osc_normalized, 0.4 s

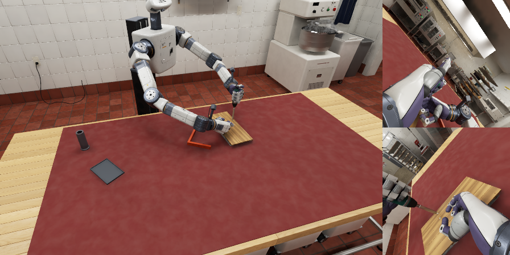R 683 -230 69, -22 92 -32, 95 13 -29, 6, tips 18 32 106, 18 62 108, 6 43 74, -10 40 66, -21 39 59. L 687 -205 220, -12 -99 5, -99 11 -7, 0, tips 65 -95 79, 22 -43 76, 5 -41 75, -11 -38 74, -29 -45 75. Base. Camera 1061 -1288 833, -40 70 -59, 87 50 0

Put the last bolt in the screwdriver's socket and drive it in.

[-0.007, 0.002, 0.048, 0.000, 0.000, 0.000, 0.89, 0.000, 0.000, 0.000, 0.000, 0.000, 0.000, 0.000, 0.000, 0.000, 0.000, 0.000, 0.000, 0.000, 0.000, 0.000, -0.005, 0.003, -0.028, 0.000, 0.000, 0.000, 1.00, 0.000, 0.000, 0.000, 0.000, 0.000, 0.000, 0.000, 0.000, 0.000, 0.000, 0.000, 0.000, 0.000, 0.000, 0.000, 0.000, 0.000, 0.000]
